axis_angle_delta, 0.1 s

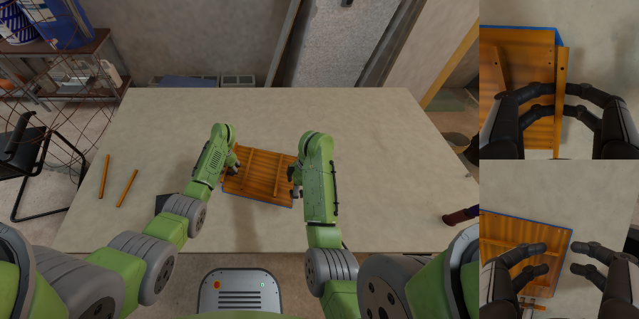R 442 -211 881, -1 1 -100, -100 1 1, 32, tips 18 -24 130, 18 24 131, -18 24 130, -18 -24 131. L 570 59 785, 1 0 -100, 25 97 0, 6, tips 18 12 129, 18 -10 129, -18 -11 129, -18 11 129. Base. Head 0 56. Camera 105 -1 1571, 56 0 -83, 0 -100 0

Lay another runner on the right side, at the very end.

right position: 0.0 0.0 0.0; thumb: 0.0 0.0 0.0; index: 0.0 0.0 0.0; middle: 0.0 0.1 0.0; ring: 0.0 0.0 0.0
left position: -0.1 -0.5 -0.4; rotation: 0.03 -0.88 0.47 1.1; gripper: 0.0; thumb: 0.0 -0.3 -0.2; index: 0.0 0.6 -0.4; middle: 0.0 0.8 -0.5; ring: 0.0 -0.9 -0.5
base: 0.0 0.0 0.0
